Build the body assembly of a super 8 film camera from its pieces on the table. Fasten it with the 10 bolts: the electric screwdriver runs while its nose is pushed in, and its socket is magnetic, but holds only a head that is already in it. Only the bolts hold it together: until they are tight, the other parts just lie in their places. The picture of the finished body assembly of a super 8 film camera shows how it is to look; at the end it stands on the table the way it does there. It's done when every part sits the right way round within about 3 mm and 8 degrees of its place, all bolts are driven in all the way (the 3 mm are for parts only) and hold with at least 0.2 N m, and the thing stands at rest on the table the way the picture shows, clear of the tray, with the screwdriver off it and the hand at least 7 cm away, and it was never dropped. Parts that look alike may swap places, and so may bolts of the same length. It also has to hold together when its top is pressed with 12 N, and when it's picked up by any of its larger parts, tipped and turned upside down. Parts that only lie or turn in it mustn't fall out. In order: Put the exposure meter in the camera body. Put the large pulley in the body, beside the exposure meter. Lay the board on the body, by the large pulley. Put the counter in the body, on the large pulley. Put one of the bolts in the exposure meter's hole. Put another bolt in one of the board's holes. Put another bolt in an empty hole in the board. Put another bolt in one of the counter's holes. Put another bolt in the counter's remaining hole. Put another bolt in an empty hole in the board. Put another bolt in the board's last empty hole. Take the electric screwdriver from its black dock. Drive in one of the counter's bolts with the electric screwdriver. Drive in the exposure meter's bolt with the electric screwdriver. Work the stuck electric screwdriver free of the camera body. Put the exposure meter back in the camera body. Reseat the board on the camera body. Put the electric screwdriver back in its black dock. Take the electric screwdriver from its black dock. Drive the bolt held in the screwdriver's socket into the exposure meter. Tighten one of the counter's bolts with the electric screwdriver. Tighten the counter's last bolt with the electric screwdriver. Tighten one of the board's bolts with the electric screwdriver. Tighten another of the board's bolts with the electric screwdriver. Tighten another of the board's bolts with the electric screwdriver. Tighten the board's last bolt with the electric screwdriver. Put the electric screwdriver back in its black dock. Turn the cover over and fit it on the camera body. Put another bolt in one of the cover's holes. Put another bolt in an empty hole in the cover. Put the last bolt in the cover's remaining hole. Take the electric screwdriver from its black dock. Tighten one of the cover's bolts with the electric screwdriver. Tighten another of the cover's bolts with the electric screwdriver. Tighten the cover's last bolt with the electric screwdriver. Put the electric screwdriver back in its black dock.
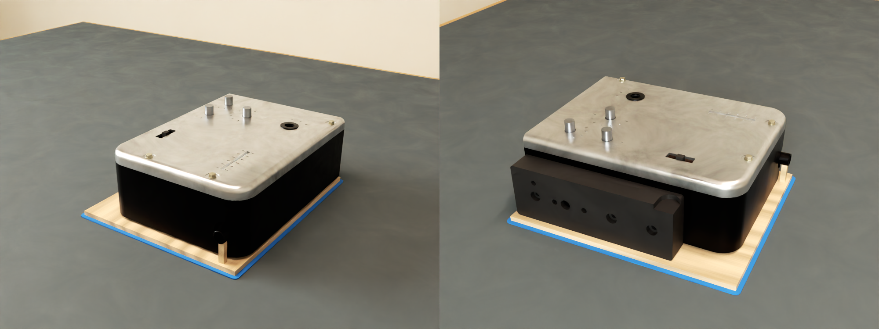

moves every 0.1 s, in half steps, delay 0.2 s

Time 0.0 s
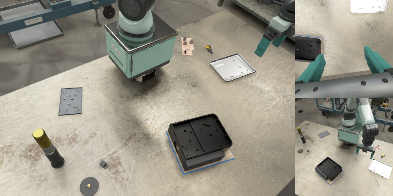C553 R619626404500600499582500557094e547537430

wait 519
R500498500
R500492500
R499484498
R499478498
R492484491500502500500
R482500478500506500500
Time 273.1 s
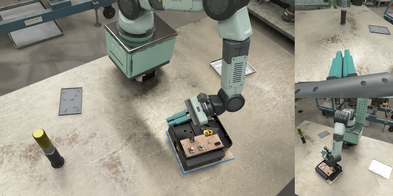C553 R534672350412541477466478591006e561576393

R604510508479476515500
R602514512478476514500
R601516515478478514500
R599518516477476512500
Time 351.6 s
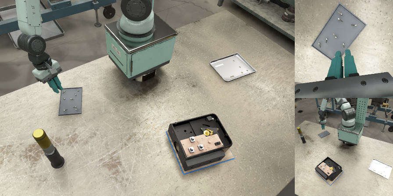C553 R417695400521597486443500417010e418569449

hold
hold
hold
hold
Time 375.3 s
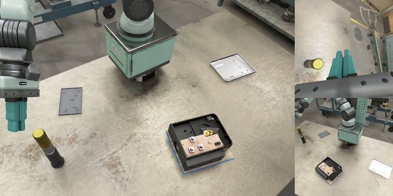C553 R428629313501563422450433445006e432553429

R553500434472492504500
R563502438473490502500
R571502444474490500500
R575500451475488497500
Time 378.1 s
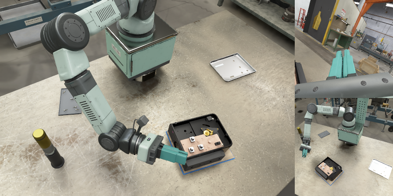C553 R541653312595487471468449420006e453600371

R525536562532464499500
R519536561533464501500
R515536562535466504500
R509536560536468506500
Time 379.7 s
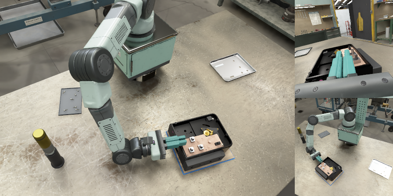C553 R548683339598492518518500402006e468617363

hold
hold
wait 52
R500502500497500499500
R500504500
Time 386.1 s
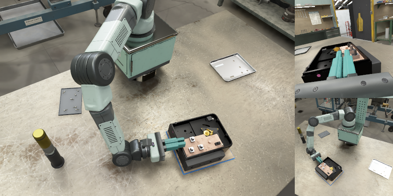C553 R548686339598491518518499402006e469620363

hold
hold
hold
hold
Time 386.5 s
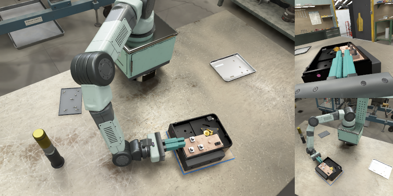C553 R548686339598491518518499402006e469620363

hold
hold
hold
hold
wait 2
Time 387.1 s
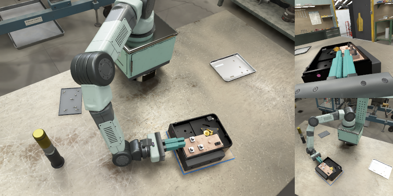C553 R548686339598491518518499402006e469620363

hold
hold
hold
hold
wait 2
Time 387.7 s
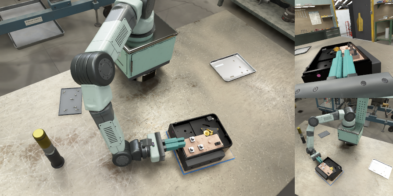C553 R548686339598491518518499402006e469620363

hold
R500500500500500500515
R500500500500500500504
hold
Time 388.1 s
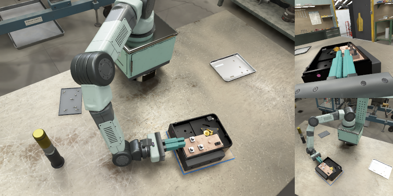C553 R548686339598491518518499402006e469620363

hold
hold
hold
R500500500
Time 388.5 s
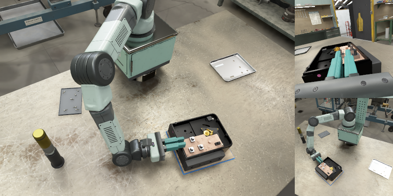C553 R548686339598491518518499402010e469620363

hold
hold
hold
hold
hold
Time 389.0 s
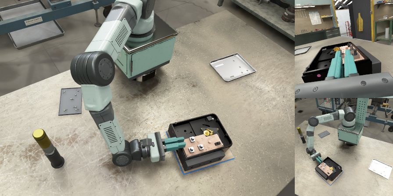C553 R548686339598491518517499402010e469620363

hold
hold
hold
hold
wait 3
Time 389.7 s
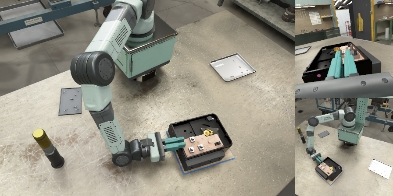C553 R548686339598491518518499402010e469620363

hold
hold
hold
hold
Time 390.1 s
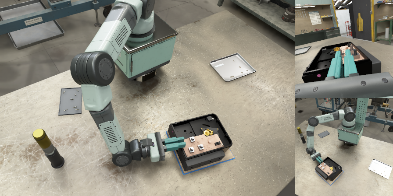C553 R548686339598491518518499402010e469620363

hold
hold
hold
hold
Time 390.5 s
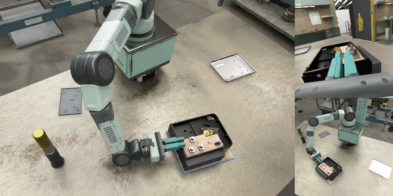C553 R548686339598491518518499402010e469620363

hold
hold
hold
hold
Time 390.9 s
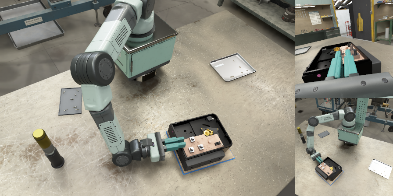C553 R548686339598491518518499402010e469620363

hold
hold
hold
hold
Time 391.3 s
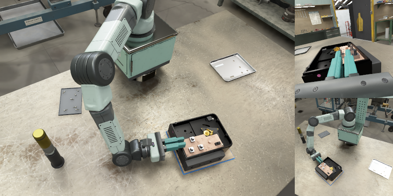C553 R548686339598491518518499402010e469620363

hold
hold
hold
hold
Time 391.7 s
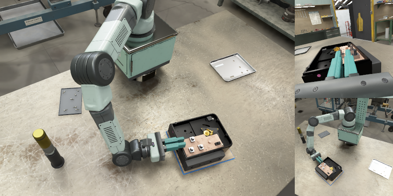C553 R548686339598491518518499402010e469620363

hold
hold
hold
hold
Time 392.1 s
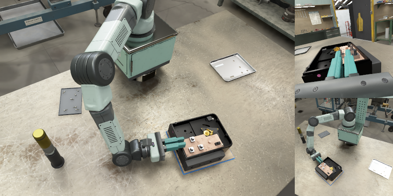C553 R548686339598491518518499402010e469620363

hold
hold
hold
R500498500
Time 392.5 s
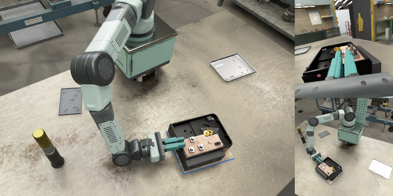C553 R548686339598491518518499402010e469620363

R500494500
R500488500498500501500
R502480499
R501470494491500501505
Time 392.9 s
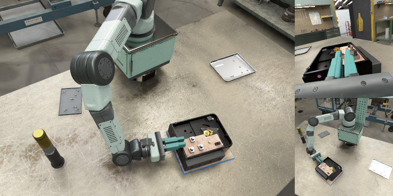C553 R548685339598491518518499402010e468620363

R506460487479500504500
R511450479463500509500
R515438472446498512497
R516430464434496515500
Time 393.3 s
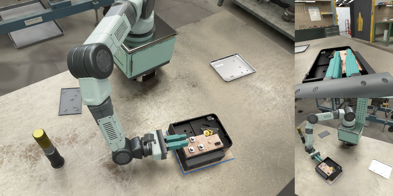C553 R550676336598498518518484403015e468609363

R518430465428494517500
R516434469425490516500
R516442473428484517500
R516448476428480517500
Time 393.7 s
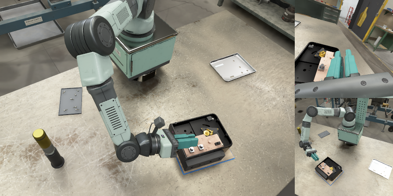C553 R553663330597516519524445420012e470594364

R513458480430476515500
R508466483430474515500
R507474489432470516500
R507482493433466518500
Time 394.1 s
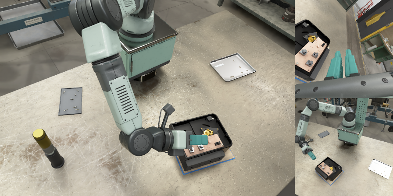C553 R556652324590540519544415471012e476575369

R505488497435462517500
R503496501438458517500
R502506503441456518500
R501512506444454516500
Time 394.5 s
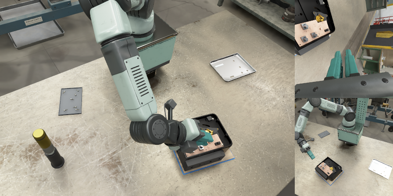C553 R557649323580558518554419521012e480568371

R499520510445448518500
R495528515448446518500
R493536519451442519500
R492544521453440520500
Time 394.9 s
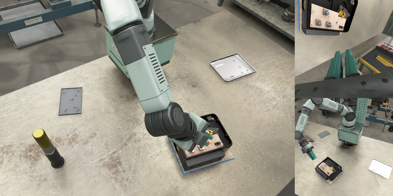C553 R557653326563576516543449574012e486562374

R491552527458438519500
R487558529461438520500
R485566533463434520500
R484570536469436519500
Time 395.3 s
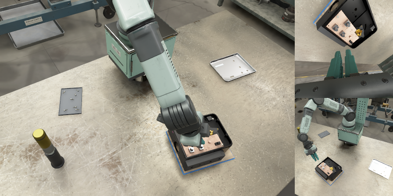C553 R555662330546587514512478597012e490561374

R485572537474440519500
R486562530480450517500
R492542521489466512500
R494528513494482506500
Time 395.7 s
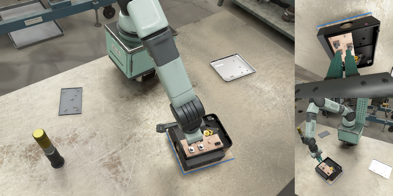C553 R552678338526596511465499594012e499563373

R498518504
R498512501
R500508500500500500500
R500504500
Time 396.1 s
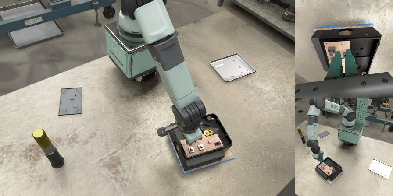C553 R551683340523597510457500590012e500564372

hold
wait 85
R500502500501500502500
R500504500504500500500
R500508500509500499500
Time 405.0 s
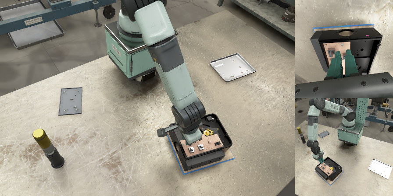C553 R551683340523597510457501590012e501565371

R499512498512500500500
R499516498510498501500
R500518500507498500500
R501518502
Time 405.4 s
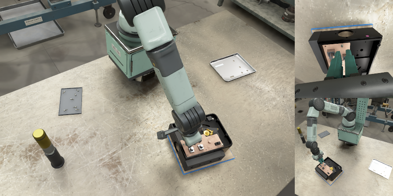C553 R551685340523596516457495590012e500568369

R500514500
R500510500
R500506500
R500504500
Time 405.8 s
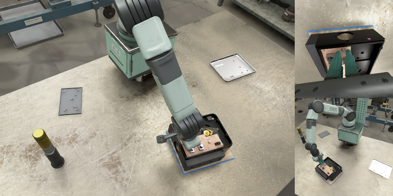C553 R551689340522596519457492590012e500572367

hold
hold
R500500500500502500488
hold
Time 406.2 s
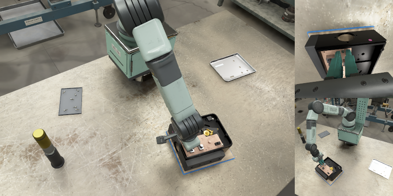C553 R551690340522596519457492590012e500573367

R500500500500500500500
hold
hold
hold
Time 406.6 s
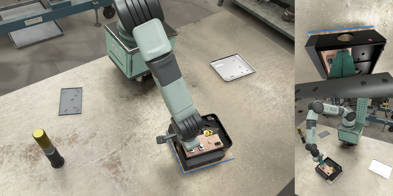C553 R551690340522596519457492590006e500572367

hold
hold
hold
Re490504499
hold
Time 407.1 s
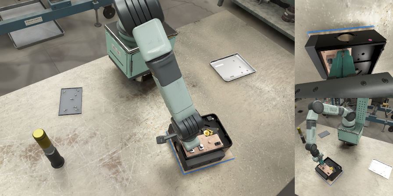C553 R551690340522596519457492590006e500573367

hold
hold
hold
hold
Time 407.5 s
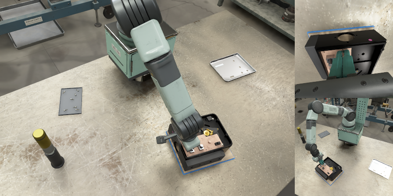C553 R551690340522596519457492590006e499573367

hold
hold
hold
hold
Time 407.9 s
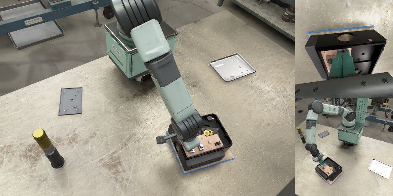C553 R551690340522596519457492590006e499573367

hold
hold
hold
hold
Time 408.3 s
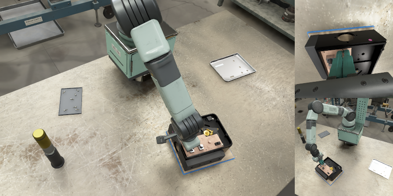C553 R551690340522596519457492590006e499573367

hold
hold
hold
hold
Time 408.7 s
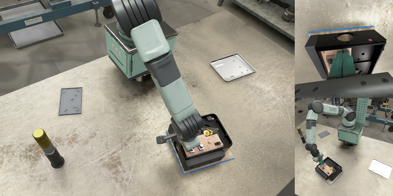C553 R551690340522596519457492590006e499573367

hold
hold
hold
hold
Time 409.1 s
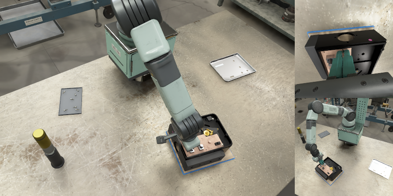C553 R551690340522596519457492590006e499573367

hold
hold
hold
hold
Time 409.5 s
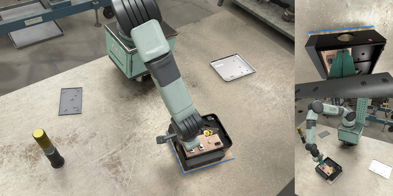C553 R551690340522596519457492590006e499573367

hold
hold
hold
hold
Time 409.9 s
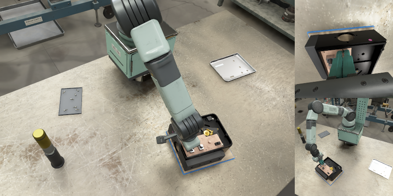C553 R551690340522596519457492590006e499573367

hold
hold
hold
hold
